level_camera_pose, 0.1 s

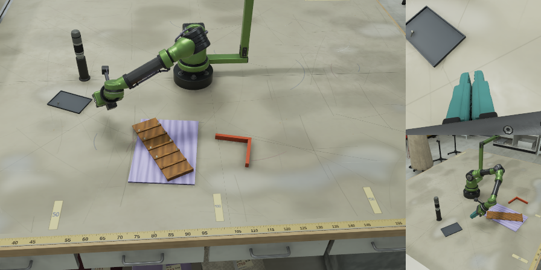R -348 1005 1245, -36 73 58, 86 1 51, 6. Camera 1079, 2 68 73, 100 -2 0
R413751561464573558586501551006

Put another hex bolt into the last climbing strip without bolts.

R424749553470582549586501551005
